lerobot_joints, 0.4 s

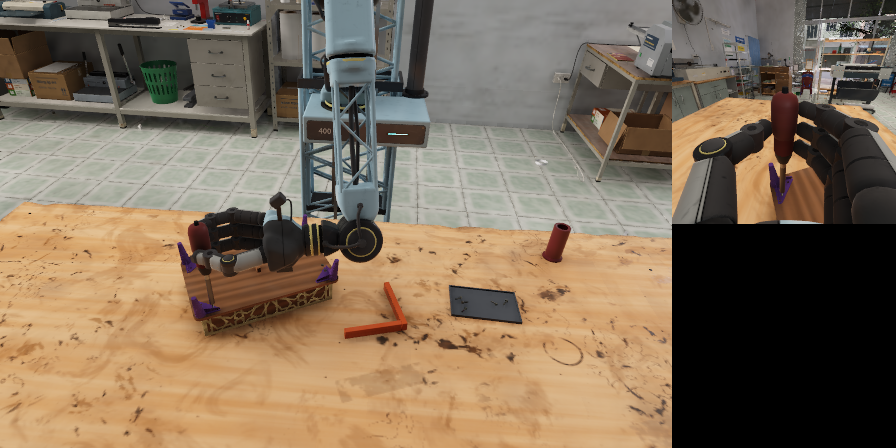R joints -1 52 5 107 -96 90 -109, 730 -217 211, 17 -98 -4, -98 -17 -4, 29, tips 0 -27 175, 30 25 177, 0 26 177, -30 24 178. Torso joints 483. Camera 1359 60 702, -83 -6 -56, -8 100 2
{"j1.pos": -1.0, "j2.pos": 52.1, "j3.pos": 5.2, "j4.pos": 107.2, "j5.pos": -96.2, "j6.pos": 89.8, "j7.pos": -108.7, "grip.pos": 19, "thumb_x.pos": 0.0, "thumb_y.pos": -26.8, "thumb_z.pos": 175.4, "index_x.pos": 30.3, "index_y.pos": 25.0, "index_z.pos": 177.3, "middle_x.pos": 0.0, "middle_y.pos": 25.8, "middle_z.pos": 177.3, "ring_x.pos": -30.3, "ring_y.pos": 23.7, "ring_z.pos": 177.6, "t1.pos": 482.5}

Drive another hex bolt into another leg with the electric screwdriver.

{"j1.pos": -1.0, "j2.pos": 52.4, "j3.pos": 5.1, "j4.pos": 107.1, "j5.pos": -96.2, "j6.pos": 89.9, "j7.pos": -108.4, "grip.pos": 9, "thumb_x.pos": 0.0, "thumb_y.pos": -8.0, "thumb_z.pos": 168.8, "index_x.pos": 30.3, "index_y.pos": 14.9, "index_z.pos": 174.3, "middle_x.pos": 0.0, "middle_y.pos": 14.8, "middle_z.pos": 173.5, "ring_x.pos": -30.3, "ring_y.pos": 13.7, "ring_z.pos": 174.5, "t1.pos": 482.6}
